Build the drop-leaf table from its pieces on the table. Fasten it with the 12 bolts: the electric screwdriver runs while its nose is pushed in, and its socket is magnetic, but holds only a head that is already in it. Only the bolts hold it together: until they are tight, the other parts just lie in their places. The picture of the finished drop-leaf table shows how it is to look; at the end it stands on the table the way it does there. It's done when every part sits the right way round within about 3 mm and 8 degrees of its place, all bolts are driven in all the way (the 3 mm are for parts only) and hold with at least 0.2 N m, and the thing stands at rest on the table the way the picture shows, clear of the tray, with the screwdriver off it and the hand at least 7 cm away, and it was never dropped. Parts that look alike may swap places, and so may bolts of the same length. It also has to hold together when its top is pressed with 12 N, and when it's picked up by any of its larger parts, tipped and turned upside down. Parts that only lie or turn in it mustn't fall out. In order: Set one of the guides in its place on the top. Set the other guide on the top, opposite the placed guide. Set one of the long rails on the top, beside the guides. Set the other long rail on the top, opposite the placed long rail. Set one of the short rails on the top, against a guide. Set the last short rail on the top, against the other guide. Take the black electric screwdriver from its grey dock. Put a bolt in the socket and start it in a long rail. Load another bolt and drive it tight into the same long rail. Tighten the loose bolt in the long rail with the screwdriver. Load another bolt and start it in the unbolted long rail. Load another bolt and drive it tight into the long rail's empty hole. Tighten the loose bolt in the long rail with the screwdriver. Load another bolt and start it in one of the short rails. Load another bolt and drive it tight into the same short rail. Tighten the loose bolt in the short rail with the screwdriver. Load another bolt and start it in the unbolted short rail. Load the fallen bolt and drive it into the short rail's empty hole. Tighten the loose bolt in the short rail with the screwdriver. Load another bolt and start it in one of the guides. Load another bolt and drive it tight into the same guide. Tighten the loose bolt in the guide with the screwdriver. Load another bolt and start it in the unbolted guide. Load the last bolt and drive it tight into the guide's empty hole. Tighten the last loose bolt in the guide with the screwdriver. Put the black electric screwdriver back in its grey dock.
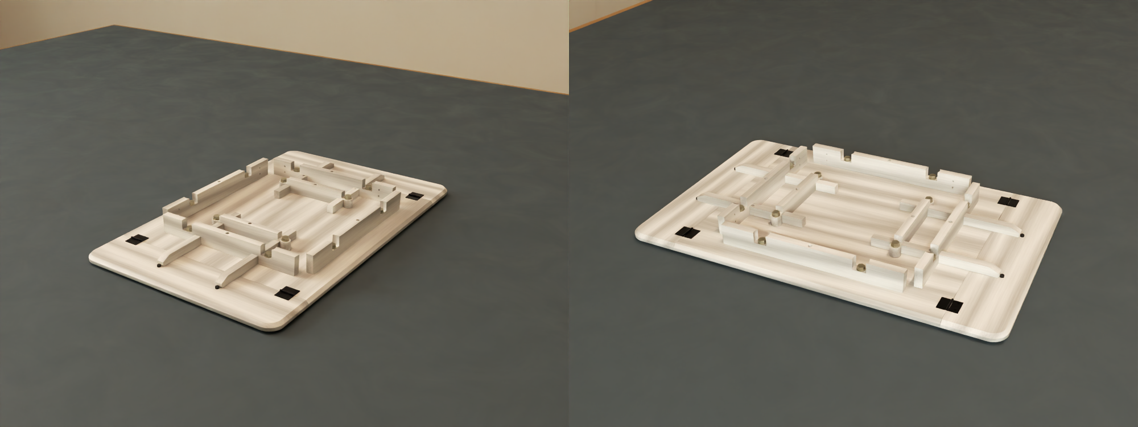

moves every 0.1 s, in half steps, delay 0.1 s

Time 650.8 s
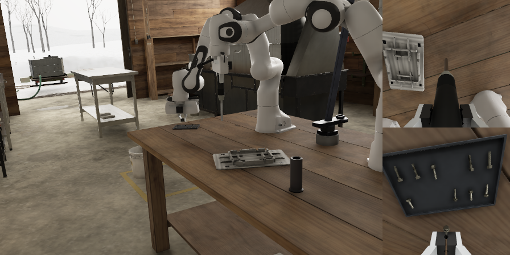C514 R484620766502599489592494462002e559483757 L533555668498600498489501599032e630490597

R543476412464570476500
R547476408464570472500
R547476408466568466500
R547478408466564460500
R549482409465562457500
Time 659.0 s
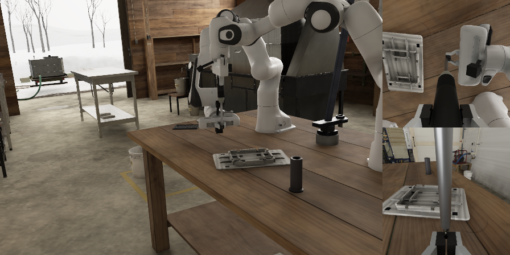C514 R533608668512512401401498487002e547490754 L533558669498600498489501599032e629491597

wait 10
L500500500
L500506500
L499514502
L499518502
L500516500
R501496498 L500514500
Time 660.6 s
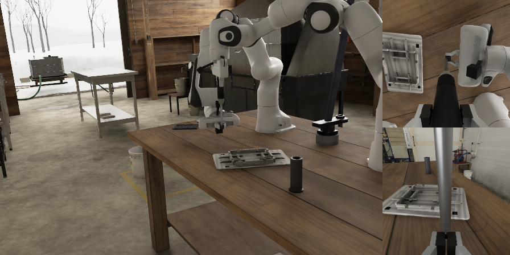C514 R533608668512512402401499488002e547490754 L533559669498600498489502599032e629491597

hold
L500510500
L500506500
L500496500
L500490500
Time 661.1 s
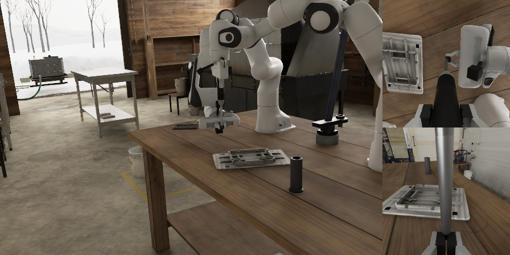C514 R533608668512512402401498487002e547490754 L532560669498600498489502599032e629491597

hold
hold
hold
hold
hold
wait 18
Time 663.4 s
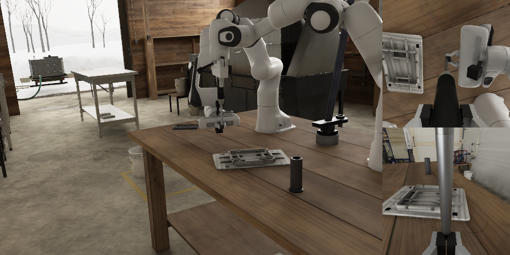C514 R533608667512512401401498487001e548490754 L532560669498600498489502599032e629491597

hold
L500496500
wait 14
L500496500
L500488500
L500482500
hold
L500496500
L500502500500500500500
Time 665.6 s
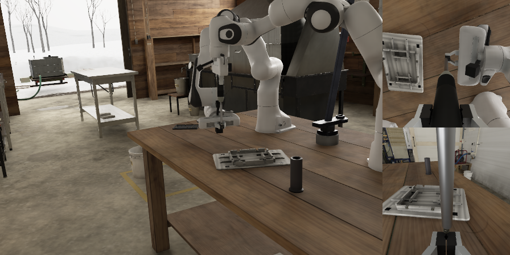C514 R533608667512512401401498487001e547490754 L532557669498600499489501599032e629491597

hold
hold
hold
hold
hold
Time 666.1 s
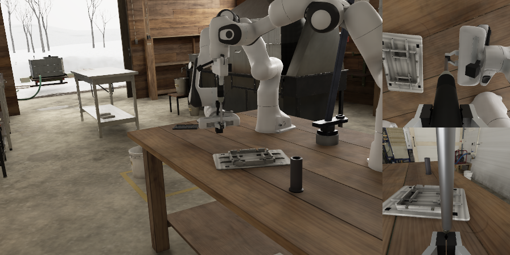C514 R533608667512512401401498487001e547490754 L532557669498600499489501599032e629491597

hold
hold
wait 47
L501500498
L501504496
hold
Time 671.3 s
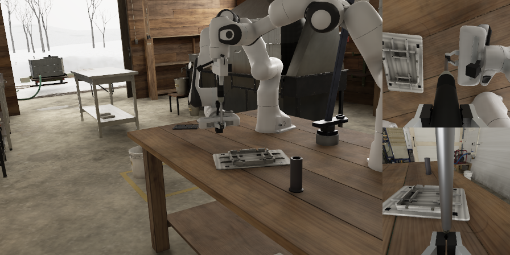C514 R533608667512512401401498487002e547490754 L533558669498600499489501599032e629490597

hold
hold
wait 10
L500500500
L500508500
L500514500
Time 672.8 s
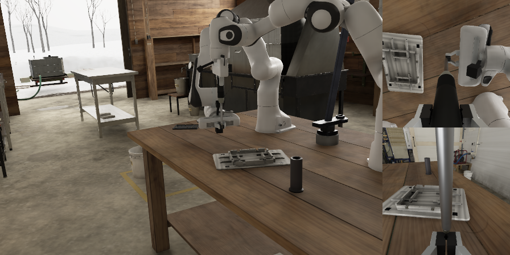C514 R533608667512512401401498487002e547490754 L533558668498600499489501599032e629490597

L500516500
L500516500
L500518500
hold
L500512500
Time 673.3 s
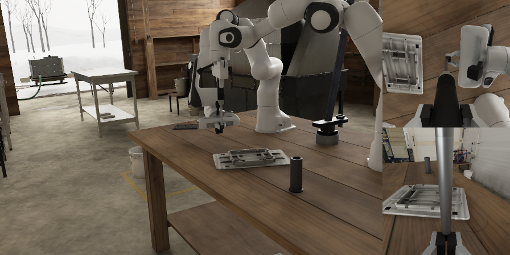C514 R533608667512512402401498488002e547490754 L532561669498600498489501599032e629491597

hold
hold
hold
L502508501
L502504501
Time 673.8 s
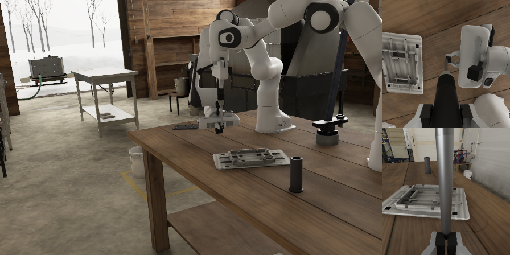C514 R533608668512512401401498488003e547490754 L532561669498600498489502599032e629491597

L502496501
L500492500
hold
hold
hold
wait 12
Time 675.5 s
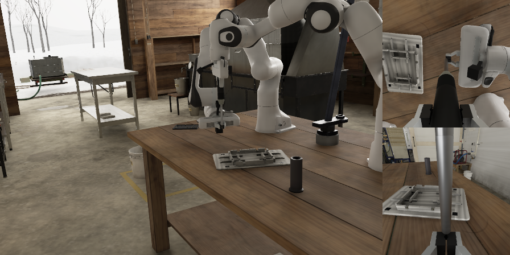C514 R533608667512512401401498487002e547490754 L533560668498600498489501599032e629491597

R500500500500500500514
R500500500500500500512
hold
hold
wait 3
L500494500
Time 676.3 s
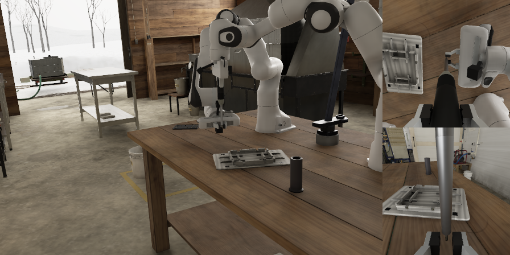C514 R533608667512512401401498487014e547490754 L533560669498600499489501599032e629491597

R499500502 L500490500
R498500510 L500482500
R498498518 L502476501
R496496533503500499500 L499472502
R492498546506500500496 L500476500
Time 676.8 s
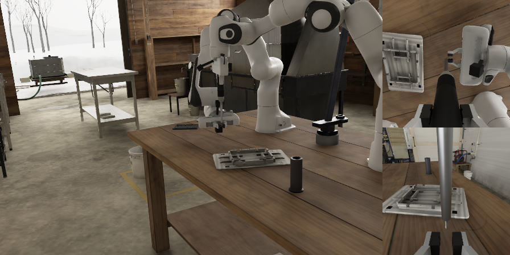C514 R532607670512512402401498487014e548490754 L533556669498600499489501599032e630490597

R486500561513500500500 L500484500
R483502570520500499500 L500490500
R476506583528500500500 L502496494
R471510590534500500500 L507502486
R468514593537502499500 L516506468
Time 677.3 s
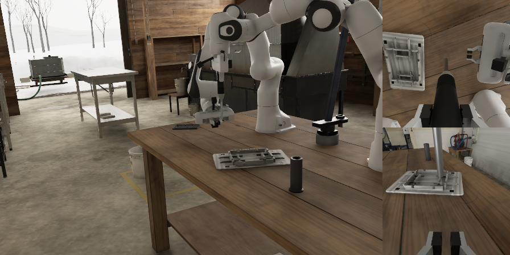C514 R528608689512529405401501488010e558482752 L533553668498600499489501599032e630490597

R467514594539502499500 L527510450
R468514597539502499500 L536514430
R468512597540504502500 L543516418
R468512597540504502500 L545518412
R468512597540504502500 L546520410
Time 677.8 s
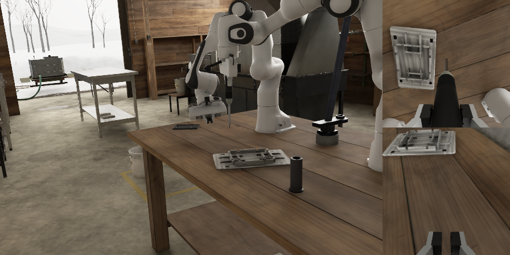C514 R520612714510560420400505492010e567476748 L542557651497600499489501599032e641480589

R468512597540504500500 L548520411
R466512596540504500500 L548520411
R466510596540504502500 L548520411
R468512597540504502500 L546520410
R468510599539504504500e498504516 L545518412500500500500
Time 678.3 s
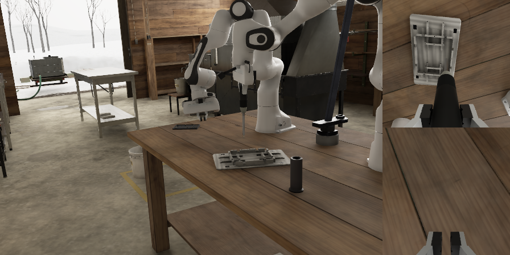C514 R511615740507583445400507498010e570475748 L554564628497600499489500599032e658472583

R468512599539504504500 L545520414
R468512599539506504500 L545520414
R466512598539506504500 L546522417499500497500
R466510596539506504500 L538524431
R470512591539506504500 L528530448
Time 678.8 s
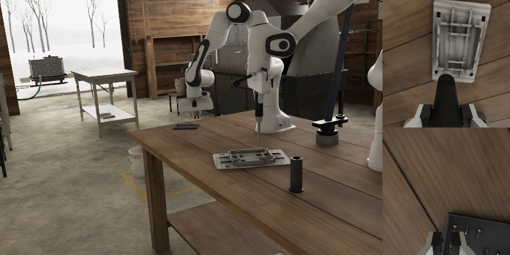C514 R503618767503597476400505504010e568477752 L566570605497600500490500599032e673468580

R475518578534504506500 L516532469
R480526561526502505500 L507530488
R485532539516502502500 L501524496
R492532521510502502500 L500514500
R497526508 L500506500
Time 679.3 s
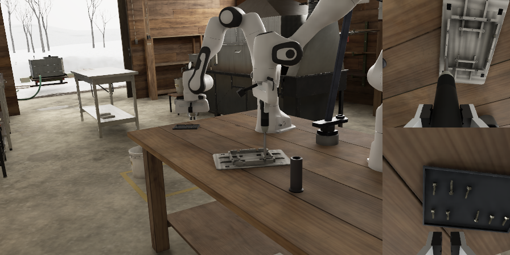C514 R498624783501600498400501508010e560481755 L569577599498600499489500599032e673468580

R499520502
hold
R500504500
hold
hold
hold
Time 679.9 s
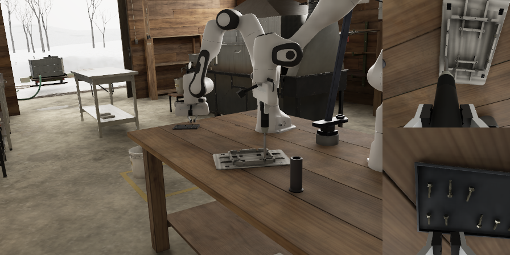C514 R498627784500600500400500509010e556484756 L569578599498600499489500599032e672468580

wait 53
L499502497
L497504497
L497504497
hold
hold
hold
hold
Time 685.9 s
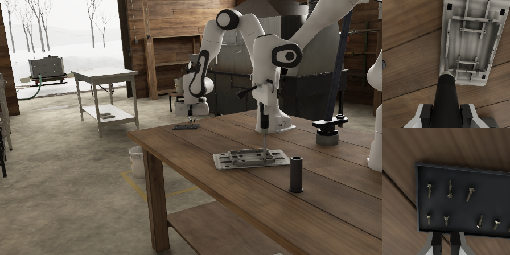C514 R498627784500600500400500509010e556484756 L569579599498600499489500599032e671469579

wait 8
L500500500
L500504500
L500508500
L500506500
L500504500
L500504500
L500506500
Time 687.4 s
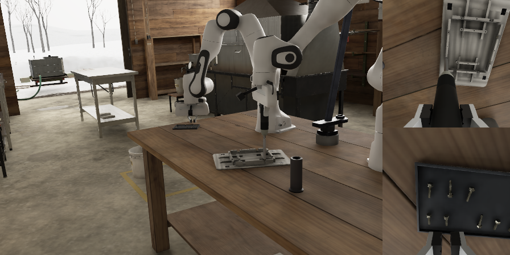C514 R498627784500600500400500509010e556484756 L569580599498600499489500599032e670469579

L501504498
L503504499
L500502500
L500502500
hold
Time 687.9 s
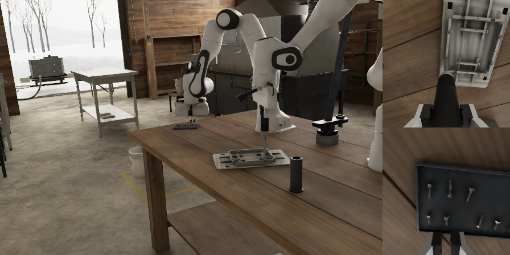C514 R498627784500600500400500509010e556484756 L569582599498600499489500599032e669469579

hold
hold
hold
hold
hold
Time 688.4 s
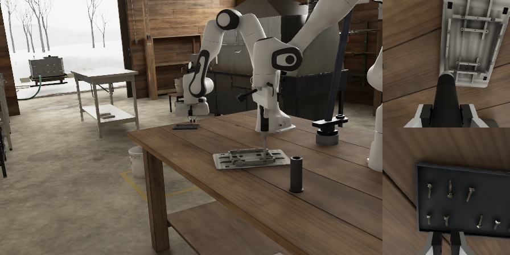C514 R498627784500600500400500509010e556484756 L569582599498600500489500599032e669469579

hold
hold
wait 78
R500506500 L500502500
R500512500500498500500 L500506500
R500518500 L500508500
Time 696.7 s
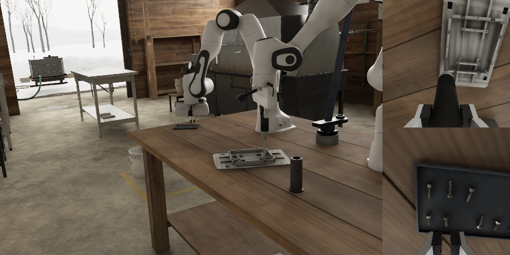C514 R498628784500600500400500508010e556484757 L569582599498600500489500599032e669469579

R499516502502498501500 L500508500
R499512502
R500508500 L500506500
R500506500
R500504500
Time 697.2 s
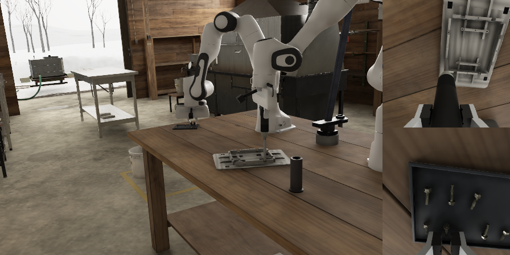C514 R498631784500600501400500507010e553487758 L569583599498600499489500599032e669469579

R499504502 L500506500
hold
R500502500
L502506501
hold
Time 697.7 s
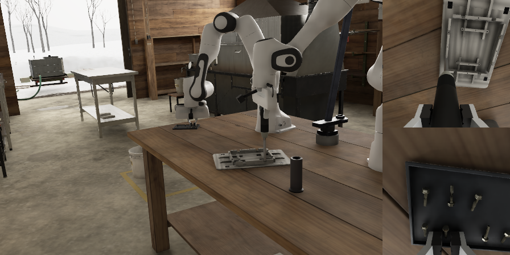C514 R497632784500600501400500507010e553487758 L569583599498600499489500599032e668469579

hold
L500502500
L500496500
L500496500
hold
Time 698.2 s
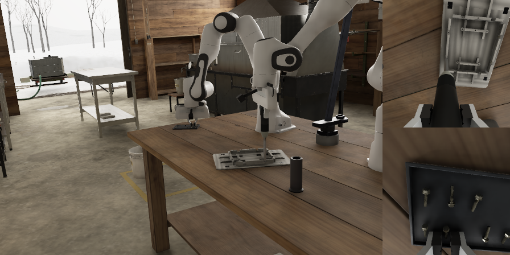C514 R497632784500600501400500507010e552487758 L569582599498600499489500599032e669469579

hold
hold
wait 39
R500500500500500500490
L500494500
L500486500
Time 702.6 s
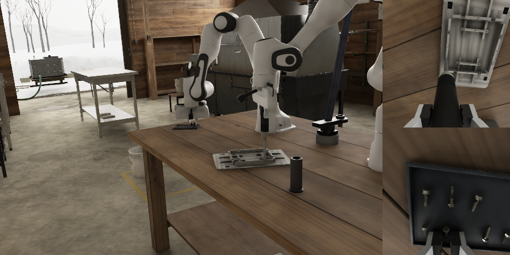C514 R497632784500600501400500507010e552487758 L569582599498600499489500599032e669469579

L500480500
L500478500
L500484500
hold
hold
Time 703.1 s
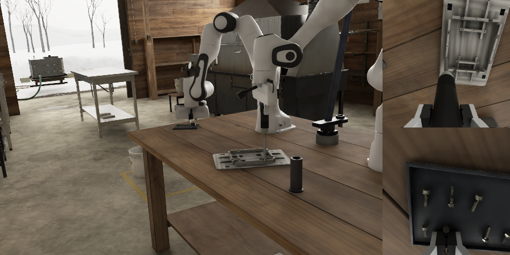C514 R497632784500600501400500507002e552487758 L569578599498600499489500599032e672469579

hold
L500498500
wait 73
R500498500 L500496500
R500492500 L499492502
R500482500 L495488509
R501472498 L487482523
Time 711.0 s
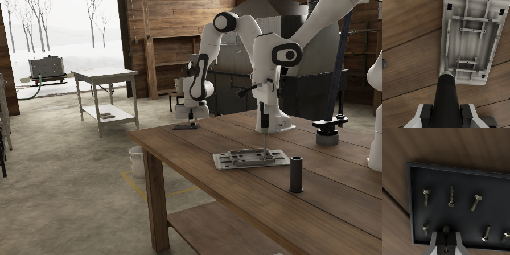C514 R498631784500600501400500507002e553487758 L569578599498600499489500599032e672468579

R503464492496498500500 L479476539
R506462477490498498500 L470470557
R513466458484498498500 L464468568
R521474433475496497500 L460470575
R527480416467496496500 L458470578
